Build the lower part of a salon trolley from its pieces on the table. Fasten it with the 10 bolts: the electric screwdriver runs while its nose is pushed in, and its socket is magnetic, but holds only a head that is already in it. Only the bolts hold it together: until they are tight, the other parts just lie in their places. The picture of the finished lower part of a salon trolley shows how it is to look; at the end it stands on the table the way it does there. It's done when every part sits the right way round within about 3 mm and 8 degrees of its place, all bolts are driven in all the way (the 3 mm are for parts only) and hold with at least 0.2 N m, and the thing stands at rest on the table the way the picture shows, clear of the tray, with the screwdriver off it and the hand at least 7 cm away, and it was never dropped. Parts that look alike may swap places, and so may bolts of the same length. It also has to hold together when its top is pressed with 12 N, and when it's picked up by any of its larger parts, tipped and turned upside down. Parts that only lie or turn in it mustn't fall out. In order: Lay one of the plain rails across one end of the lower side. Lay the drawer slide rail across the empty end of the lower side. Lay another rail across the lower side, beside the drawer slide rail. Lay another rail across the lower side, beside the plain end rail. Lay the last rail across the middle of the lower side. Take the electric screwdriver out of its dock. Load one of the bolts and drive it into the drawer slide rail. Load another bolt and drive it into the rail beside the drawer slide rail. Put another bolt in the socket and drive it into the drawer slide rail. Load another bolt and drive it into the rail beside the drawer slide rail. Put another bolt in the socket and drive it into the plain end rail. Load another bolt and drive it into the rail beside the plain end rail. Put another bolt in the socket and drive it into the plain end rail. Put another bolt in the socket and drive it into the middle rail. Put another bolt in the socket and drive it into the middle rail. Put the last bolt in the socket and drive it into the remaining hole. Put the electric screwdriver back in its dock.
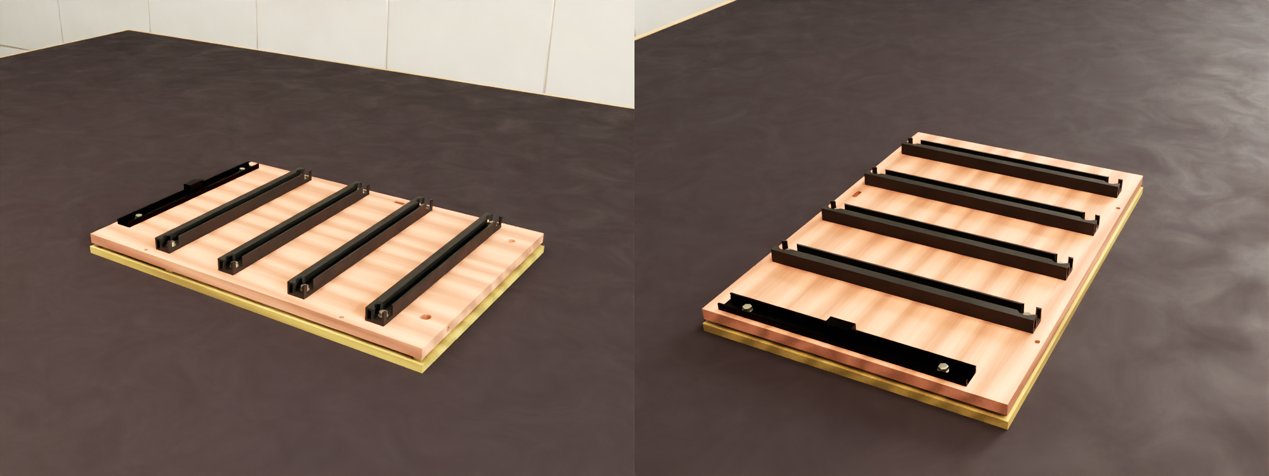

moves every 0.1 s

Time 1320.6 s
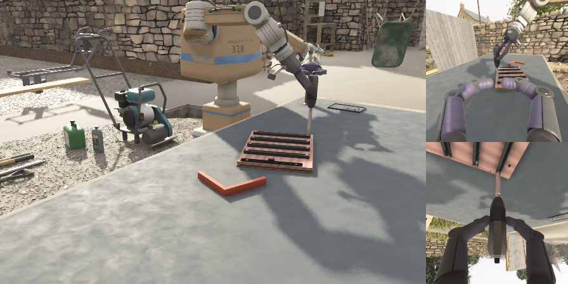C519 R583563564562578503494500600022t500481645i500520645e489505589 L597559627478501402402500522011t500514629i500487630e627553751

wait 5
Ri500455471
hold
hold
hold
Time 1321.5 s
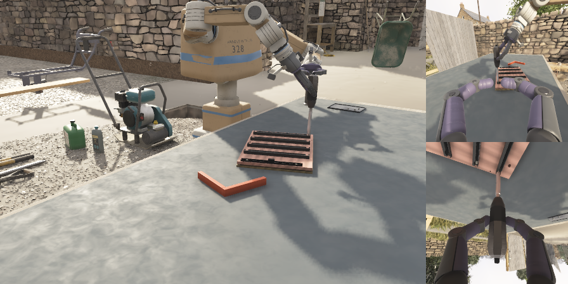C519 R583563564562578503494500600022t500481645i500520645e489505589 L597559627478501402402500522011t500514629i500487630e627553751

hold
hold
hold
hold
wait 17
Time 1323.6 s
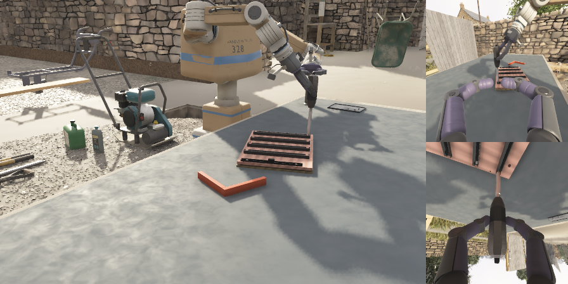C519 R583563564562578503494500600022t500481645i500520645e489505589 L597559627478501402402500522011t500514629i500487630e627553751

hold
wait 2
R499498503
R499498504
R499498504
